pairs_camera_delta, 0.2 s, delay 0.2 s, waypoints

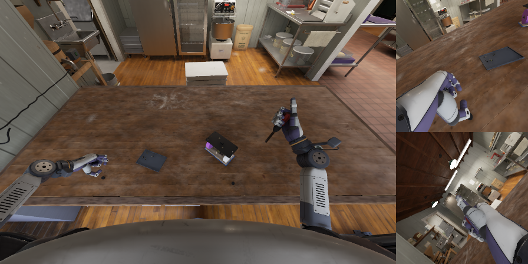R 293 -81 527, -87 -48 11, 47 -78 41, 0, tips 68 94 80, 22 40 75, 5 33 61, -12 30 58, -27 40 69. L -483 187 679, 30 63 72, -22 78 -59, 12, tips 17 -28 106, 17 -67 107, 7 -44 74, -10 -40 66, -21 -39 60. Base. Head 0 52. Camera 699, 0 -61 -79

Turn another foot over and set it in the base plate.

R: position x=+0 y=+0 z=-1 rotation rx=+0.0 ry=+0.2 rz=-0.1 thumb thumb_x=-4 thumb_y=+2 thumb_z=+0 index index_x=+0 index_y=+0 index_z=-3 middle middle_x=+0 middle_y=+2 middle_z=-3 ring ring_x=+0 ring_y=+1 ring_z=-3 little little_x=+0 little_y=+2 little_z=-1 | L: position x=-48 y=+24 z=+7 rotation rx=+0.7 ry=-2.4 rz=+1.9 grip=-1 thumb thumb_x=+1 thumb_y=-1 thumb_z=+0 index index_x=+0 index_y=+1 index_z=+0 middle middle_x=+0 middle_y=+0 middle_z=+0 ring ring_x=+0 ring_y=+0 ring_z=+0 little little_x=+0 little_y=+0 little_z=+0 | base forward=+0 left=+0 turn_left=+0.0 | head pan=-0.1 tilt=-0.1
